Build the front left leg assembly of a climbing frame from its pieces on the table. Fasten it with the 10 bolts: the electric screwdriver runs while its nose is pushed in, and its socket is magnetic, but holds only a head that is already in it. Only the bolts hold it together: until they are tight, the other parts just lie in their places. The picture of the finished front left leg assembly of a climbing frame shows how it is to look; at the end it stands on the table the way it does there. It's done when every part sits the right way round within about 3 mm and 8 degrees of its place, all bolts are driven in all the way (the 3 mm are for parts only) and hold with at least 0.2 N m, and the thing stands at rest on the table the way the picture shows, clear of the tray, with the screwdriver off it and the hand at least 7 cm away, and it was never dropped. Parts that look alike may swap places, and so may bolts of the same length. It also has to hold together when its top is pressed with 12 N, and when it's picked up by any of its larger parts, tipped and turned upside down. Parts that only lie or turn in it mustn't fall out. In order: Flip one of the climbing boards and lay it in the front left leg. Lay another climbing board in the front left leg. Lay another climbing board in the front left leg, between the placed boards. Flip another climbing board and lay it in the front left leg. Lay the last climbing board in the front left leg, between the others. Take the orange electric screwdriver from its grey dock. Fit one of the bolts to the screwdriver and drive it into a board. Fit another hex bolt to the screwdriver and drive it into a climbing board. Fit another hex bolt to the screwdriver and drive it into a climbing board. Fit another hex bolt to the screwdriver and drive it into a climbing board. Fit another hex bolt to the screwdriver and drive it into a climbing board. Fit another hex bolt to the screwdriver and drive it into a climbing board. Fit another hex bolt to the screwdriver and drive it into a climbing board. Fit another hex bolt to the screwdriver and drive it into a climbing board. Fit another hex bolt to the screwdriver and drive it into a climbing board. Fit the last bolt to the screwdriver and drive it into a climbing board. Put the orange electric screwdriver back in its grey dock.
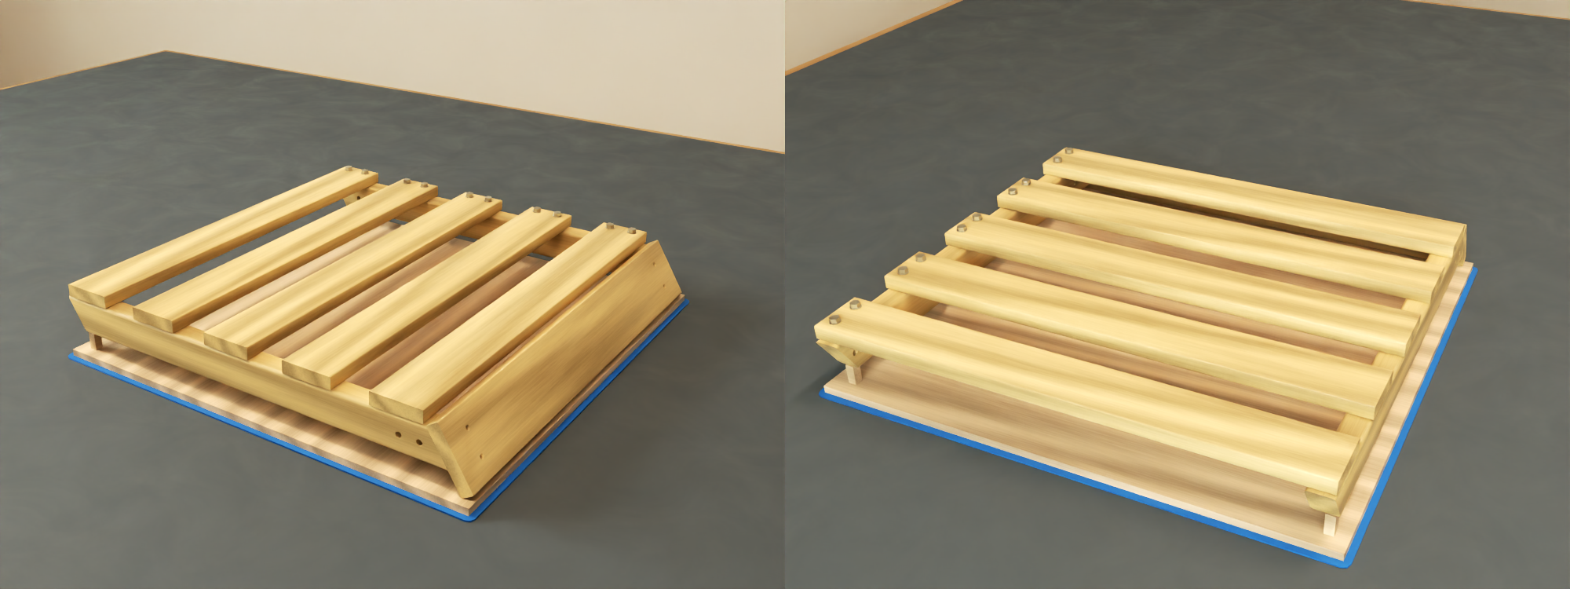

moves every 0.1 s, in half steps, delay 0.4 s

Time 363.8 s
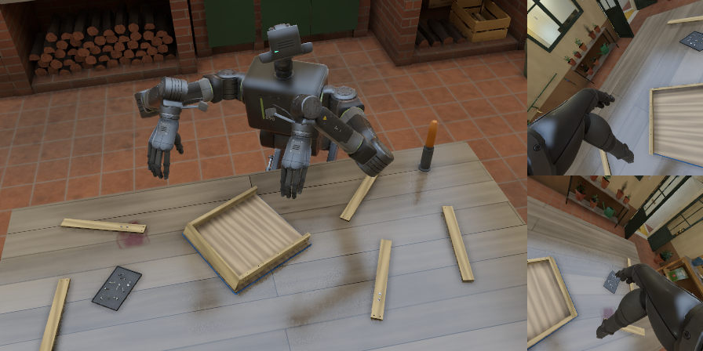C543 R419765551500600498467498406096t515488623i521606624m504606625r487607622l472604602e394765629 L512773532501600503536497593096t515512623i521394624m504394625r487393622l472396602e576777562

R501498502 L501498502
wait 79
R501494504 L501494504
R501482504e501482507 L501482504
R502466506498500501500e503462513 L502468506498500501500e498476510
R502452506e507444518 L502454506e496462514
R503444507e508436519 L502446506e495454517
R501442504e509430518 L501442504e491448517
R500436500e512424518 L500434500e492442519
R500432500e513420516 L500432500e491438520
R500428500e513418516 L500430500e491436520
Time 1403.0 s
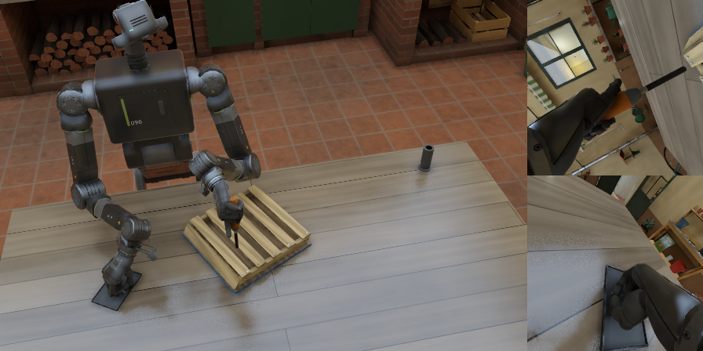C543 R372852497495600494433492426000t518539606i519554608m507543574r490540566l479539559e338819573 L482786509592532475530488595000t565404579i521470571m506472560r489473553l473463566e472817598

Rt501504497
Rt501505498i501495498m500500497r500500497l501500497
Rt500503500i500497499m500500497r500500497l501501498
Rm500500497l500501498
Rt500503499m500500497r500501498e525508521
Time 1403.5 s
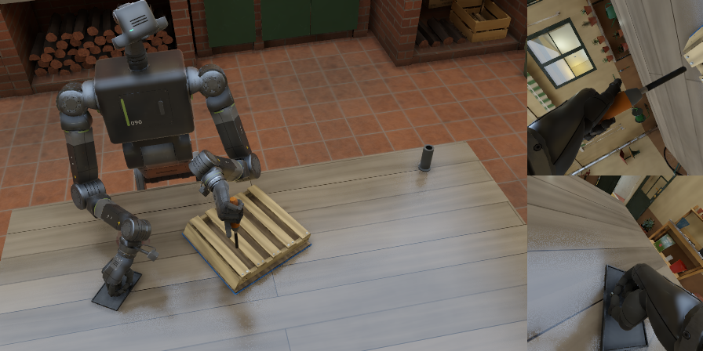C543 R372852497495600494433492426000t518539605i519552607m507543572r490540564l479539557e338819573 L482786509592532475530488595000t565404579i521470571m506472560r489473553l473463566e472817598

hold
Rr500501499
hold
hold
hold
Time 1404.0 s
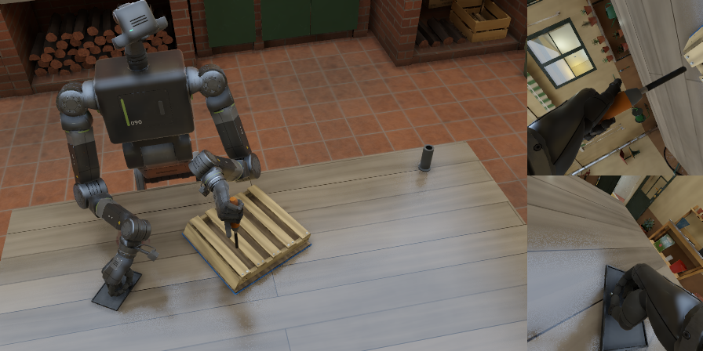C543 R372852497495600494433493426000t517540606i519552608m507543568r490541560l479540554e339819575 L482786509592532475530488595000t565404579i521470571m506472560r489473553l473463566e472817598

hold
hold
hold
hold
Rt501502499
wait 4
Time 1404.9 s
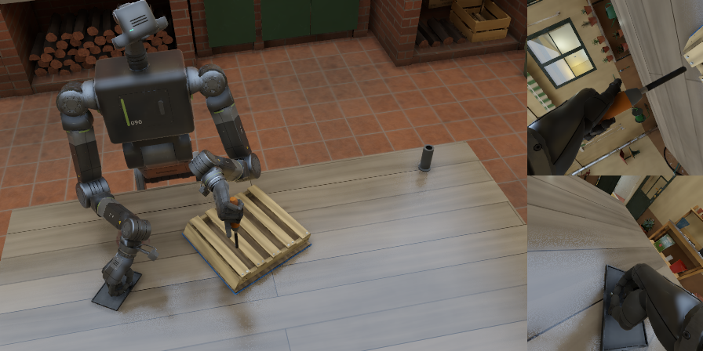C543 R372852497495600494433492426000t517540606i519552608m507543567r490541560l479540554e341820576 L482786509592532475530488595000t565404579i521470571m506472560r489473553l473463566e472817598

hold
hold
hold
hold
hold
Ri501496498
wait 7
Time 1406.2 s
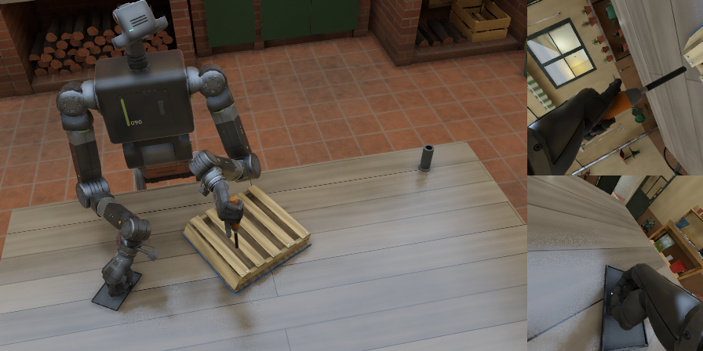C543 R372852497495600494433492426000t518540605i520552608m507543567r490541560l479540554e341820576 L482786509592532475530488595000t565404579i521470571m506472560r489473553l473463566e472817598

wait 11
Le532486495
Le565470489
Le583458482
Le579454480
Le573448480
Rt500502500 Le569444481
Le553450483
hold
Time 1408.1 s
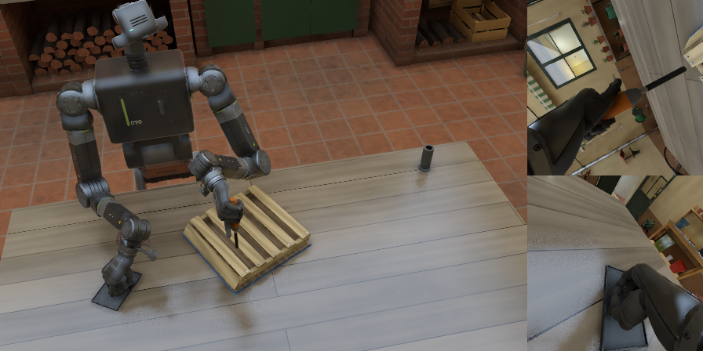C543 R372852497495600494433492426000t518539605i520552608m507543567r490541560l479540554e341820576 L481786509592531475530488595000t565404579i521470571m506472560r489473553l473463566e482811596

hold
hold
hold
hold
hold
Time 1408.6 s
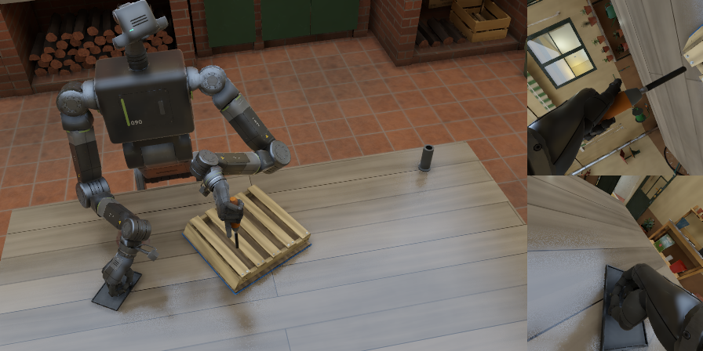C543 R372852497495600494433492426000t518539606i520552608m507543567r490541560l479540554e341820576 L482786509592531475530488595000t565404579i521470571m506472560r489473553l473463566e497800592

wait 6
R498498501i500496497
R498494501 L497494500
R498490501 L493488498
R499484498500496497500 L488482494
R496480501501486492500 L470492485498502504500
R491478502502474483500e451502506 L452508475498504507500
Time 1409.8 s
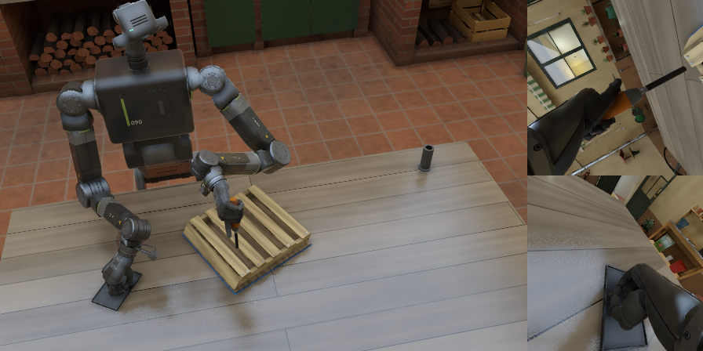C543 R372852497495600494433492426000t517539606i519552608m507543567r490541560l479540554e341820576 L482786509592532475530488595000t565404579i521470571m506472560r489473553l473463566e497800592

R485482507503458475500 L430522474496510511500e464514478
R482482507502446468500 L414528479491514517500
R483486508500442459500e397492528 L401526492487520526500
R486486508497444454500 L396522504485524530500
R486490508493452447500 L394518508484526531500
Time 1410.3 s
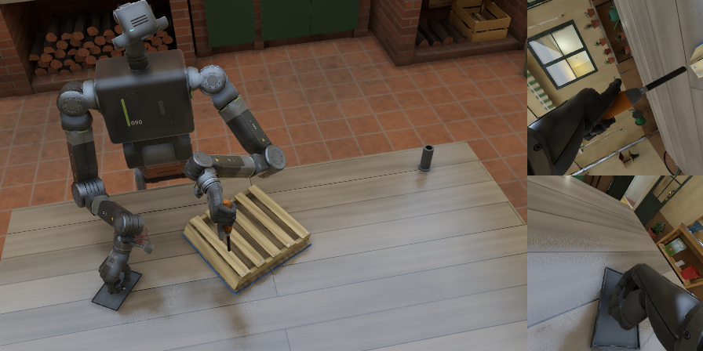C543 R371848497504600495443498418000t518539606i519552608m507543567r490541560l479540554e336820577 L475786505590534473532490594000t565404579i521470571m506472560r489473553l473463566e493801588

R486496508492460439500 L396520504482526532500
R485500507493466437500 L402522496483526534500
R485502504493470437500e446480528 L407526493485526532500e477520519
R487502503492478442500e476492524 L410532487485524530500
R490500500491484451500i501497498 L415540481485524530500
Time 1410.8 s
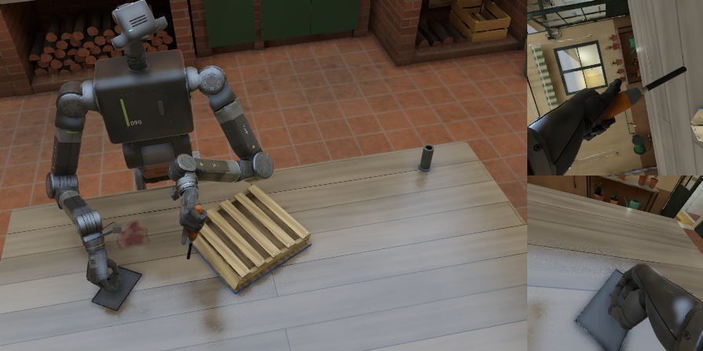C543 R369846498542591503489509401000t518539606i519552607m507543567r490541560l479540554e312817584 L448793503573548452550510586000t565404579i521470571m506472560r489473553l473463566e482808588

R494500502492490465500 L420554477484526531500
R497500500495496481500t501504499i501496498 L427566476484526531500
R501498502498498491500t501504498i501495497m500501499r500501499l500501499 L435570480487522526500l500500498
Rt501505498i501494497m500501498r500501498l500501498 L443562484491516520500
Rt501506497i501494496m500501498r500501497 L456548489494510512500e472512513
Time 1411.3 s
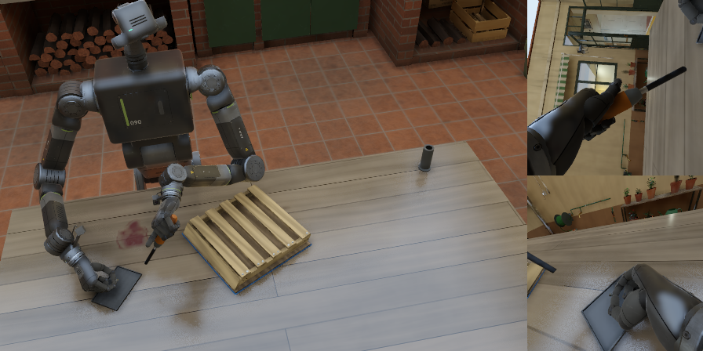C543 R367847498578562511514501401000t518539606i519552607m507543567r490541560l479540554e300814590 L424802498546557432560536571000t565404579i521470571m506472560r489473553l473463566e475814593

R501500502t500506497m500501498l500501498 L469532494497506505500l500500498
Rm500500498 L485514497
Rm500500498r499501499 L496504498
R503498500 L502498499501500502500l500500498
L503498500
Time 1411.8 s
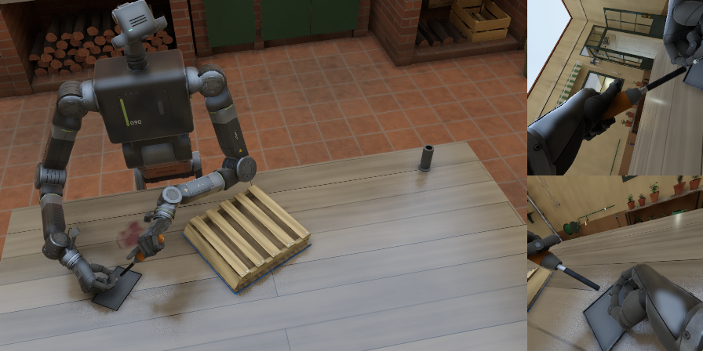C543 R367847499581557511515498401000t518540607i521551608m507545565r490542558l478541552e301814591 L408818494526556421562553558000t565404579i521470571m506472560r489473553l473464566e467818600

Rr500500499
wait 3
Le508496491
Le524486476
Le538476462
Le542468453
Rt501506496 Le541466452
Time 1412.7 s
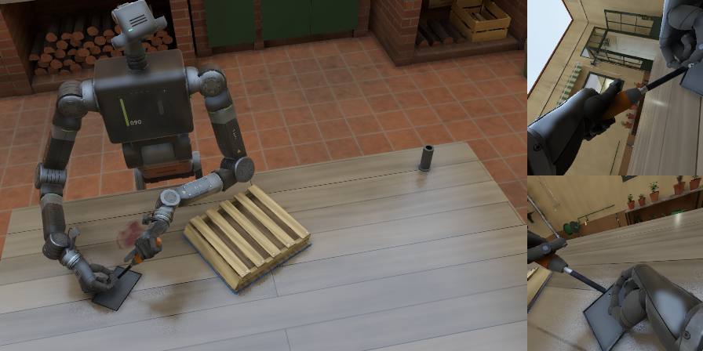C543 R367847499581557511515498401000t518540607i521551608m507545563r490543556l478542551e301814591 L406819493525556421562553557000t565404579i521470571m506472560r489473553l473464566e465819600

Le530470461
hold
Rt501506497
hold
hold
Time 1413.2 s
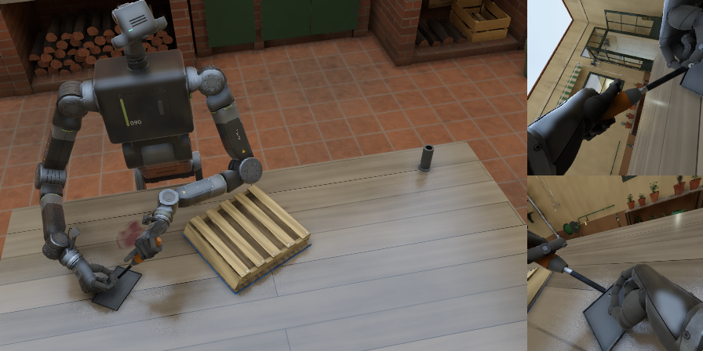C543 R367847499581557511515498401000t518540607i521551608m507545563r490543556l478542551e301814591 L406819493525556421562553557000t565404579i521470570m506472560r489473553l473464566e474813591

hold
Ri500495497
hold
hold
Rt501507496
hold
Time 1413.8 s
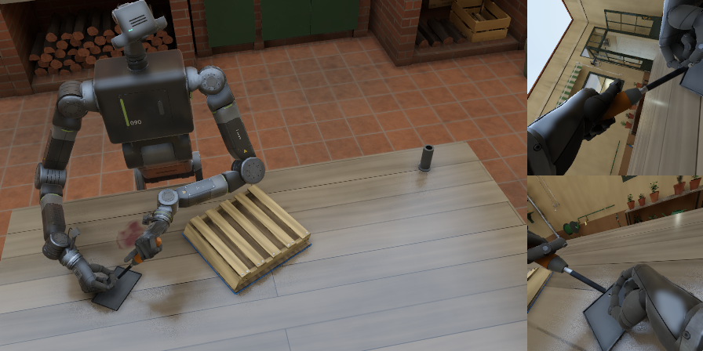C543 R367847499581557511515499401000t518540606i521551607m507545563r490543556l478542551e301814591 L406819493525556421562553558000t565404579i521470570m506472560r489473553l473464566e476811589

hold
hold
hold
hold
hold
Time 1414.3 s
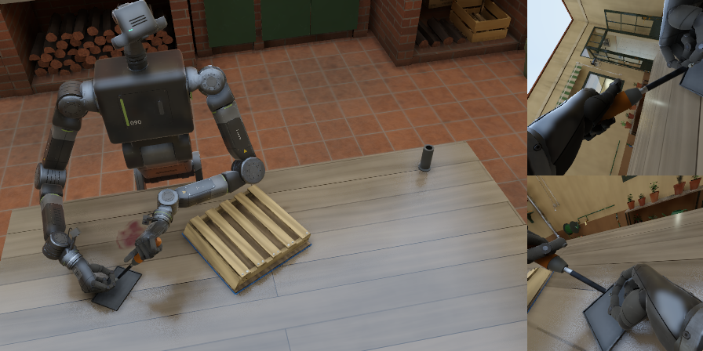C543 R367847499581557511515499401000t518540607i521551608m507545563r490543556l478542551e301814591 L406819493525556421562553558000t565404579i521470570m506472560r489473553l473464566e475811589

hold
hold
hold
hold
hold
Rt502507496
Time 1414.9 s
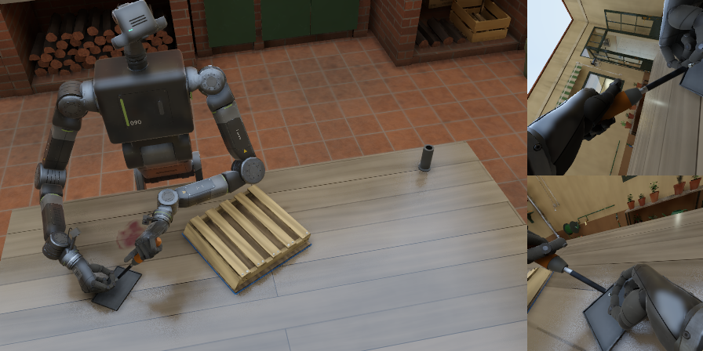C543 R367847499581557511515499401000t518540606i521551607m507545563r490543556l478542551e301814591 L406819493525556421562553558000t565404579i521470570m506472560r489473553l473464566e475811589

hold
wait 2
Rt500506497i500495497 L500498500
L498500501
L497502500
L497502503
